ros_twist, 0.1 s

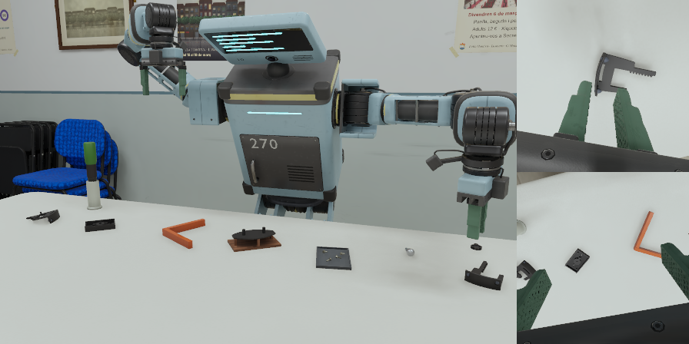R 316 -294 382, 0 0 -100, 0 100 0, 110. L 530 521 120, -14 4 -99, -90 41 14, 24. Base. Camera 1408 363 397, -93 -31 -20, -32 95 0

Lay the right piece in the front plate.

right_twist: {linear: {x: 0.000, y: 0.000, z: 0.000}, angular: {x: 0.00, y: 0.00, z: 0.00}}
right_gripper: {position: 0.110}
left_twist: {linear: {x: -0.007, y: 0.027, z: -0.057}, angular: {x: -0.01, y: -0.01, z: 0.07}}
left_gripper: {position: 0.024}
cmd_vel: {linear: {x: 0.000, y: 0.000}, angular: {z: 0.00}}
